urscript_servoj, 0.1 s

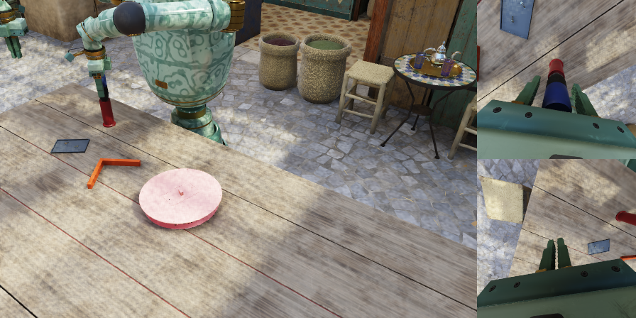R joints 81 74 -63 108 133 -125 39, 437 -406 252, 0 0 -100, -61 79 0, 7. L joints 107 -16 -110 94 120 -80 84, 309 -139 146, 1 -1 -100, -72 -70 0, 62. Torso joints 308. Base. Camera 1134 1020 836, -66 -45 -60, -57 82 1
servoj([1.4121, 1.2913, -1.1040, 1.8828, 2.3154, -2.1892, 0.6876]) # right
rq_move(240) # right
servoj([1.8691, -0.2877, -1.9157, 1.6373, 2.0971, -1.3907, 1.4730]) # left
rq_move(111) # left
set_torso([0.308])
set_base([0.000, 0.000, 0.0000])

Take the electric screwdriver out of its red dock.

rq_move(236) # right
servoj([1.8707, -0.2857, -1.9149, 1.6406, 2.0982, -1.3910, 1.4737]) # left
rq_move(204) # left
